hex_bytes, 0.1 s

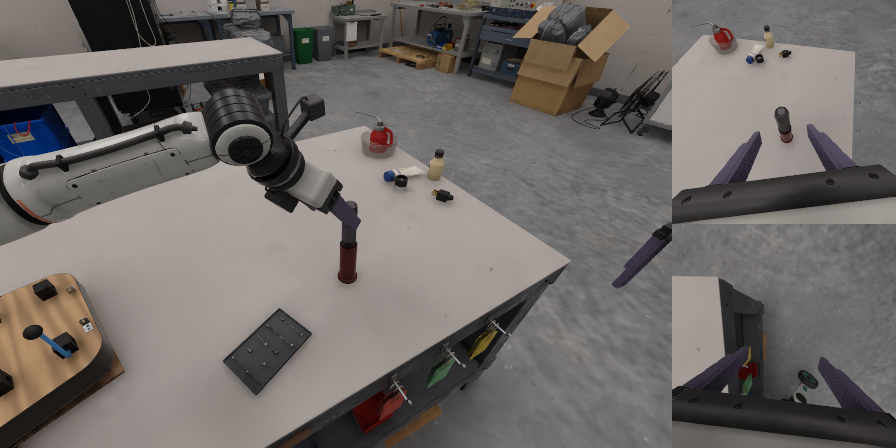R 538 426 270, 0 100 0, 36 0 -93, 128. L -6 339 422, 38 81 45, 78 -2 -62, 84. Base. Camera 572, 0 66 76, 100 0 0

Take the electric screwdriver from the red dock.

80080080080080080000880E8178507EF802823582800800800
